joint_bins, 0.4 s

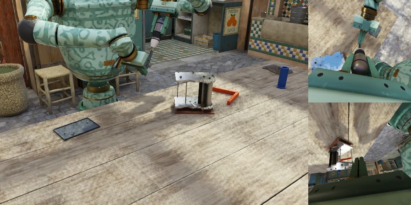R joints 87 30 -89 88 139 -72 135, 474 -9 187, -26 64 -72, -93 -37 0, 2. L joints 87 46 -61 124 119 -95 40, 434 89 329, 20 -50 -84, -91 -41 3, 35. Torso joints 306. Base. Camera 1385 -598 553, -74 52 -42, 57 82 0

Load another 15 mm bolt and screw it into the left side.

129 128 128 129 128 129 129 0 128 128 128 128 128 128 128 1 128 128 128 128
